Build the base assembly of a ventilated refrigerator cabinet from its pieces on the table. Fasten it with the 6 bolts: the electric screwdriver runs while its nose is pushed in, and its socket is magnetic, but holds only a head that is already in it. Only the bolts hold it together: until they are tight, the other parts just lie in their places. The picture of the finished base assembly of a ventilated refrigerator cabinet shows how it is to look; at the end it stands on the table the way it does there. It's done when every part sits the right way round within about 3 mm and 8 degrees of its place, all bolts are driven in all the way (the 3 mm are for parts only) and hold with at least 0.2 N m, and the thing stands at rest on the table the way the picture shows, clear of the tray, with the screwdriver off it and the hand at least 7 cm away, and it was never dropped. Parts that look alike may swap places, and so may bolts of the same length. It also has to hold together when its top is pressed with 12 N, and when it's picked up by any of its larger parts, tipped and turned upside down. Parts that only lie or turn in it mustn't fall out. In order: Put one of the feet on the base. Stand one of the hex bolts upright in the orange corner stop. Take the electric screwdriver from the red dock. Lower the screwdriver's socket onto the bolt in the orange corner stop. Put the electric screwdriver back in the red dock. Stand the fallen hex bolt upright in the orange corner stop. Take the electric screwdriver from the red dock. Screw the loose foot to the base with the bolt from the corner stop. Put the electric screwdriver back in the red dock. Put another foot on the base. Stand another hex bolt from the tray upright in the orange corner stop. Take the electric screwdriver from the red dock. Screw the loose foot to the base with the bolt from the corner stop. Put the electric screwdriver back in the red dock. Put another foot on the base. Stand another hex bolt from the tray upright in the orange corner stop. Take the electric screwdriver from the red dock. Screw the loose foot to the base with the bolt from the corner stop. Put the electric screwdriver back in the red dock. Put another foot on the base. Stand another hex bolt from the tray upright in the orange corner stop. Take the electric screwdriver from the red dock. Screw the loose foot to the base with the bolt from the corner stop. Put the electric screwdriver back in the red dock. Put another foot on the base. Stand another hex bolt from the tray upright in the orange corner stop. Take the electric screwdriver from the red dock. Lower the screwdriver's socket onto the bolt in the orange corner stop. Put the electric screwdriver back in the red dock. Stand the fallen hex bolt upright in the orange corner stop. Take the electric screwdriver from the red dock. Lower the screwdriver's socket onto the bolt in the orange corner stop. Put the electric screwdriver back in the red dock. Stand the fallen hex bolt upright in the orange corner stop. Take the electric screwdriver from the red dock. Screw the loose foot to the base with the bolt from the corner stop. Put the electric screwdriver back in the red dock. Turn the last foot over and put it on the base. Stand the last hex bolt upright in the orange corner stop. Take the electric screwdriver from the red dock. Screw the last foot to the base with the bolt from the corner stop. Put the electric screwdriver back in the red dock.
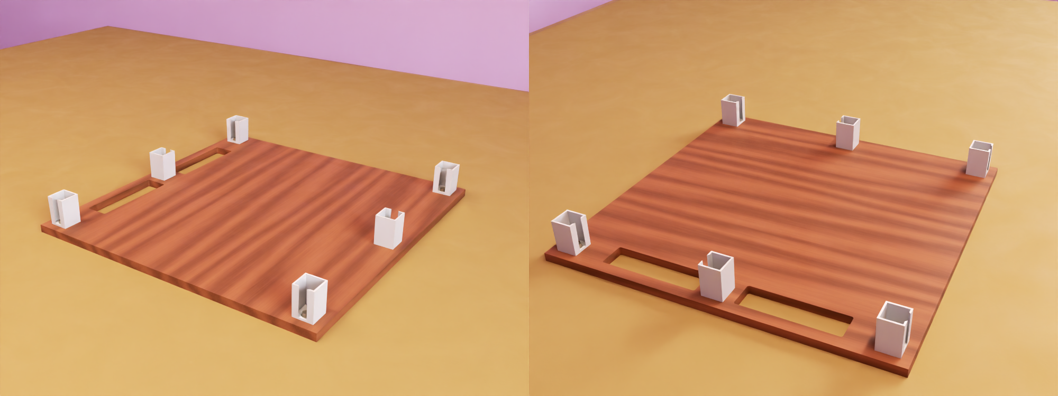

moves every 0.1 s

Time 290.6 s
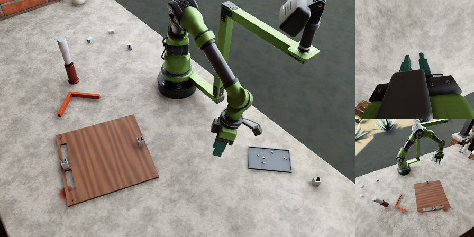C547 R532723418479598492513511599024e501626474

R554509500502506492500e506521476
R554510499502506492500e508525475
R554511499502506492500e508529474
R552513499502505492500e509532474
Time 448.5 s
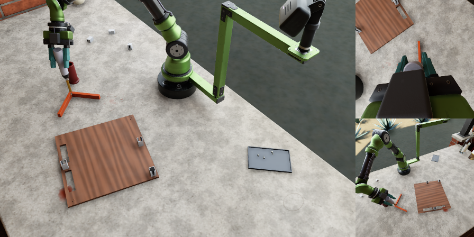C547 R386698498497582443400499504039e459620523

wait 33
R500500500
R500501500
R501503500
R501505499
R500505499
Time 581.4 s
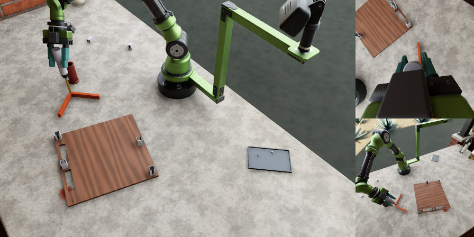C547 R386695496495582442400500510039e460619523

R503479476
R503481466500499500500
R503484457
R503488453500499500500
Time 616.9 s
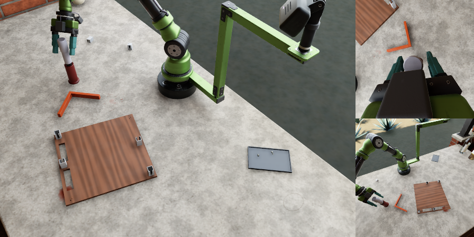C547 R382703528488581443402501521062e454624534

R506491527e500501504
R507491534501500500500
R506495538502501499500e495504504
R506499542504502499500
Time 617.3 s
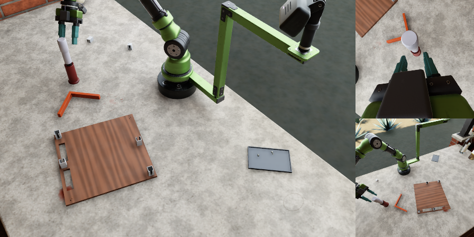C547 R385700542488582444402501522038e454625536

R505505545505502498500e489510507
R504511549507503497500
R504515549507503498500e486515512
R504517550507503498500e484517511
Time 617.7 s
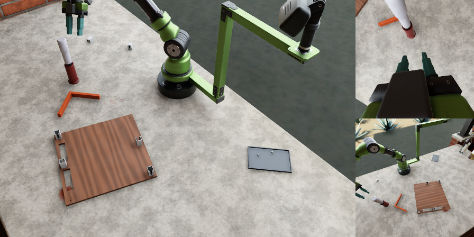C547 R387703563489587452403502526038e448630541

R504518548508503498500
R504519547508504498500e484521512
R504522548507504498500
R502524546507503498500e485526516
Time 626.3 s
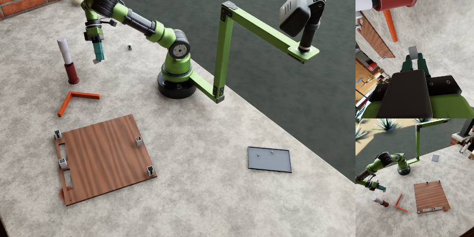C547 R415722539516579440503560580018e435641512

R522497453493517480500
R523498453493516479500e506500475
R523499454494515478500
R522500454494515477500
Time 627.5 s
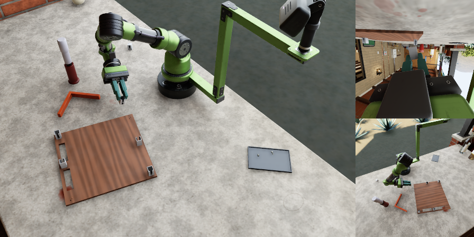C547 R445724481533535412590517540018e444645483

R517509468497505481500
R512512477498504485500e496513492
R508513486499503491500
R503511494499501496500
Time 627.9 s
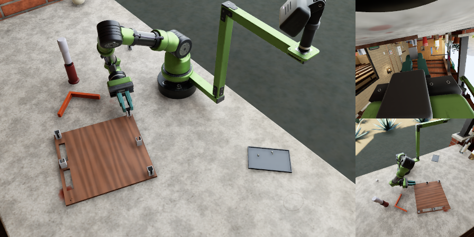C547 R450729472534526410593500536018e443650480

R501508498
R500504500
hold
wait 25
R499501500
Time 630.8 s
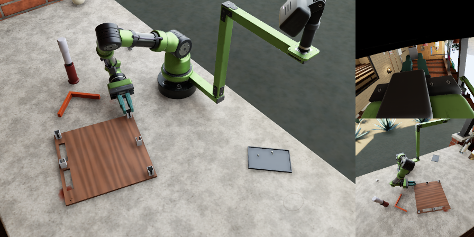C547 R450730472535525410593500536018e442652480

R499502500
R499503500
R500504500
R500504500
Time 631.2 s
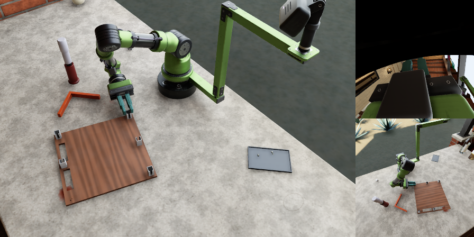C547 R450731472535525410593500536018e441653480

R500503500
R500502500
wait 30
R500501500500500500516
hold
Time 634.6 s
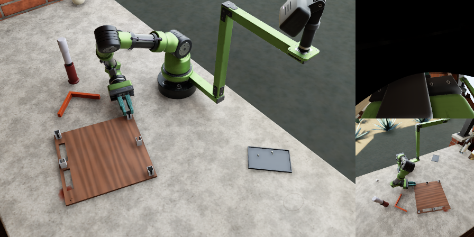C547 R450732472535525410593500536018e440654480

hold
hold
hold
hold
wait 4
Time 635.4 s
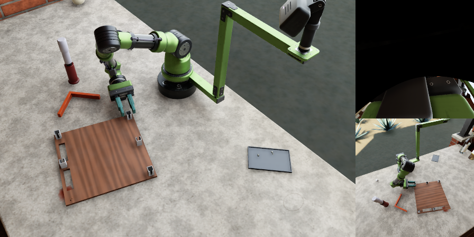C547 R450733472535525410593500536034e440654480

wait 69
R499498502
R499495503
R498491506
R497486510500500500490
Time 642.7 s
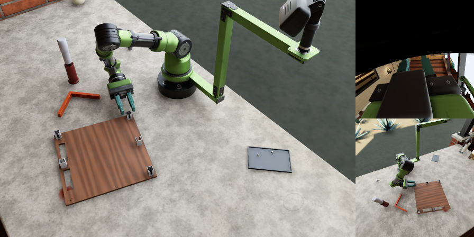C547 R449730473534525410593500536034e440652481

R497483510500498502500
R499483508499496505500
R503486503499492508500
R508489497499488512500
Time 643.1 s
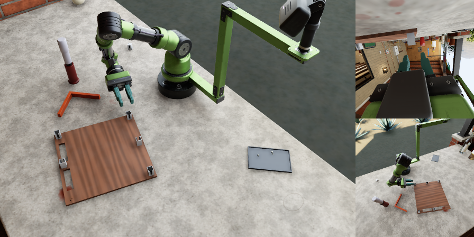C547 R449724477538527412591507541024e444644485

R512492491498485515500
R515494487496483517500e523488486
R517495486495482518500
R517496486494481517500
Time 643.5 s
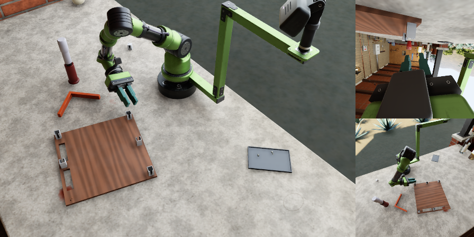C547 R455721472551535421573531561024e454638480

R517496486493481516500
R517496485493481516500
R517496486492481516500
R517496487491481515500
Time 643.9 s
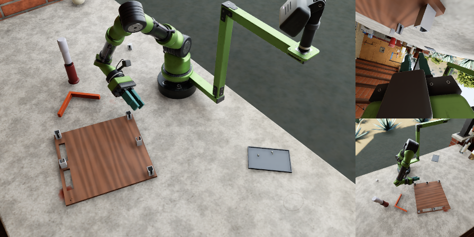C547 R463719466563541434543553574024e464632478

R518496487490481515500e522490498
R518497487490481514500
R518498487489481513500
R518498487488481513500
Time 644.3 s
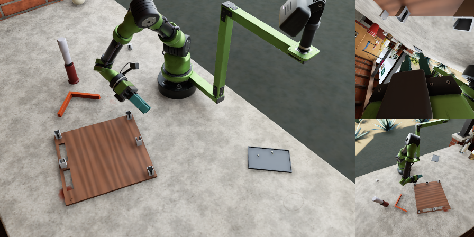C547 R471718460571546447508570571024e473628477

R519498488488481513500
R519499488488481512500
R519499488488480511500
R519499488488480511500e517495501
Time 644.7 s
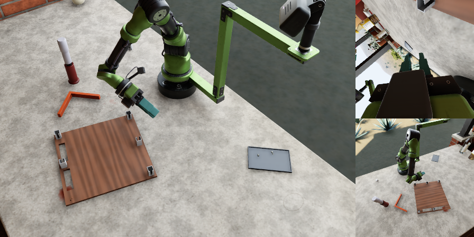C547 R479717454576551460475580554024e480625479

R519500488487481511500
R519500489486481511500
R520500489486480510500
R520501489487480509500
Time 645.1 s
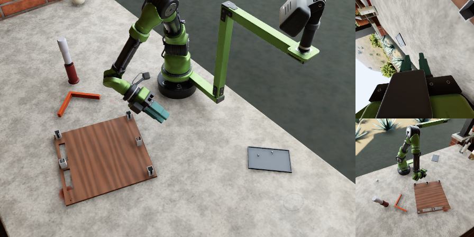C547 R487717449578557472449582526024e487622481

R520501489487480509500
R520501489486480509500
R520501489486480509500
R520502490486480508500
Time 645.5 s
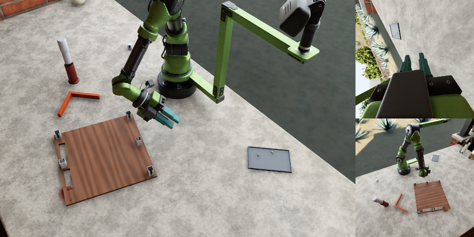C547 R496718444576563484436576491024e492621482

R520502490486480507500
R520502490486480507500e503497504
R520503491486479507500e500497506
R520503491486479507500
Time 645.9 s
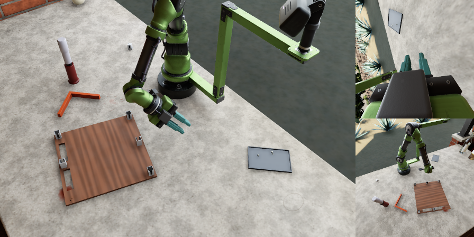C547 R505719440573568494437563455024e493620484

R520503491487479507500e503498503
R521503491487479507500
R520504492486479506500
R521504492486479506500e501500500
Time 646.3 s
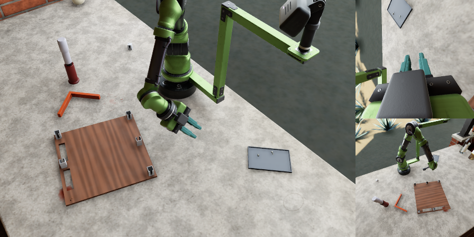C547 R514720436566575501451545425024e496620484

R521504492487479506500
R520504492487479506500
R521504493488478506500e502502497
R521504492488478506500
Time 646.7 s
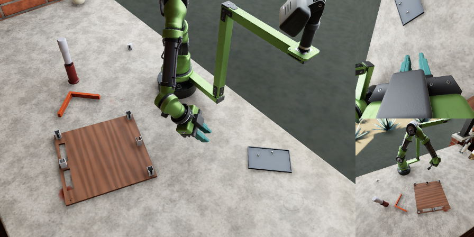C547 R524722433558581507476525406024e496620483

R521504493488478505500e502503496
R522504494489478505500
R520504494489478506500e502503494
R521504494489477506500
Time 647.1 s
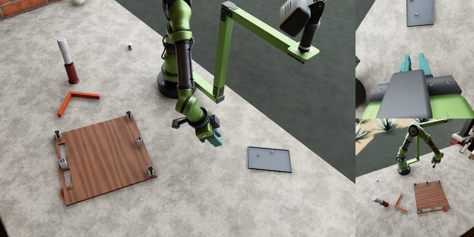C547 R533724430547587510508507401024e498621481

R520504494489477505500e502504493
R521504495490477505500
R520504496490477505500e503505492
R521504496490476506500e501506491
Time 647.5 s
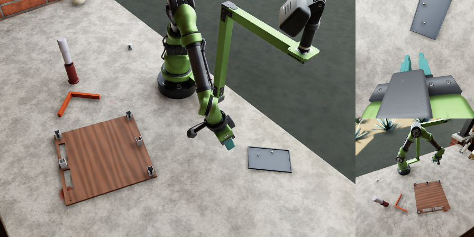C547 R542726428536593511543494410024e500623478

R521504496491477506500e502508489
R521504496492477506500e503509488
R520504496492476506500e504510488
R520505495492476506500e505511487
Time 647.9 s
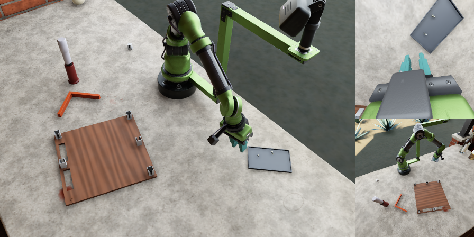C547 R551727426524597509572489432024e501627473

R520505496492476506500e507512487
R520504497493476506500e508512487
R521504498494476506500e509514487
R520504498494476507500e510515486
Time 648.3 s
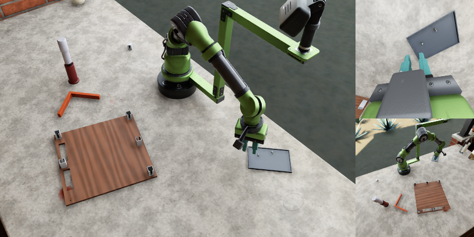C547 R560729424512599506593491464024e504633467

R519506498494478507500e510516486
R516509498495481506500e509517486
R512512499497485504500e506517487
R508513499498490503500e504516488
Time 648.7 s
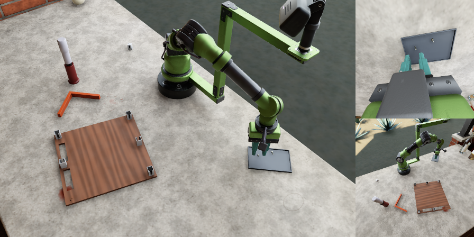C547 R567733424502600501600498493024e508640461

R504512500499495502500
R502509501e498508494
R500506500
hold
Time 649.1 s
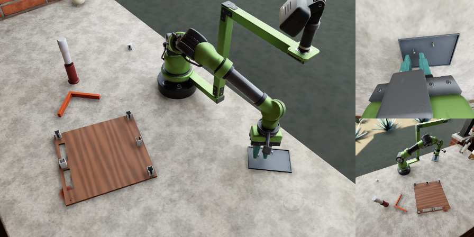C547 R569737424500600500600500497024e508644458

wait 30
R500500500500500500497
R500501500
R500503500e496505496
R500505500
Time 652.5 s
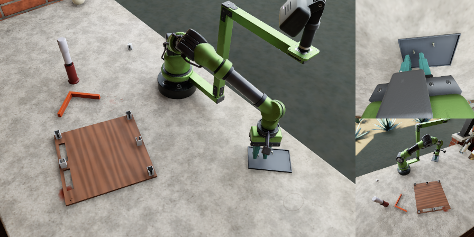C547 R569737424500600500600500497021e507645457

R500506500500500500497
R500505500e498505497
R500505500500500500497
R500505500
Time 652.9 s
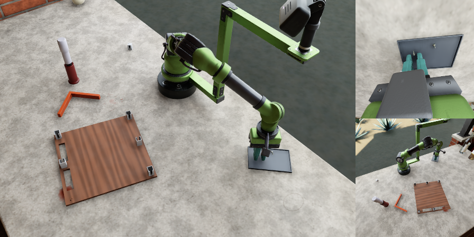C547 R569740424500600500600500497015e507647456

R500504500500500500497
hold
R500501500
hold
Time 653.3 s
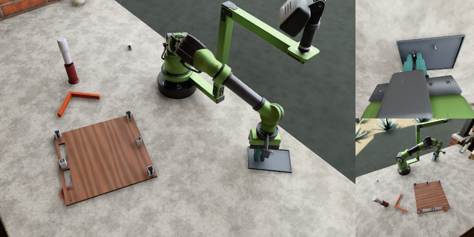C547 R569741424500600500600500497012e507648455

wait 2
R500500500500500500503
R500500500500500500503
R500500500500500500497
R500500500500500500497
hold
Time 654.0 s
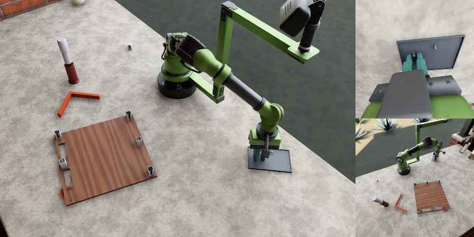C547 R569741424500600500600500497009e507648455

R499500500500500500497
hold
R500500500500500500497
hold
